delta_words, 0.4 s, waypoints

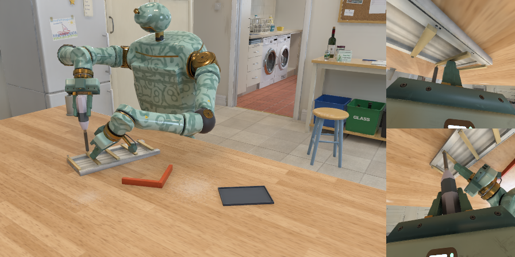R -386 347 1131, 4 86 -51, 100 -1 7, 33. L -345 488 1088, -62 74 26, -38 0 -92, 0. Base. Camera 1286, 0 33 94, 100 -1 0

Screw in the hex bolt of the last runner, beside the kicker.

R right 1 down 1 away 3 tipnear 1 close 10 L down 3 tipaway 0 B500500500
